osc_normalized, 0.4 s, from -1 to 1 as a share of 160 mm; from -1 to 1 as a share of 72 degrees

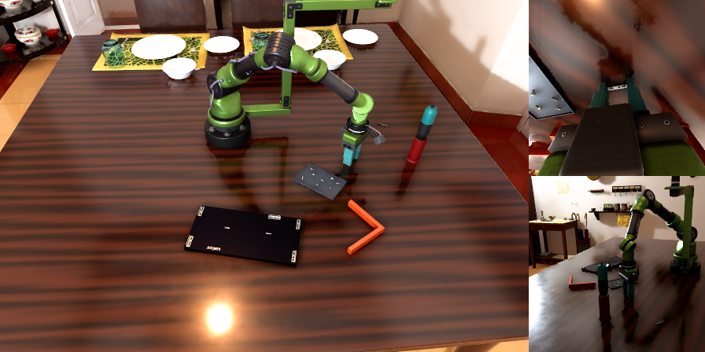R 186 416 12, 0 1 -100, -72 69 0, 35. Camera 1111 41 865, -71 6 -70, 9 100 0

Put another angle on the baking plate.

[0.000, 0.000, 0.032, 0.000, 0.000, 0.000, 0.54]
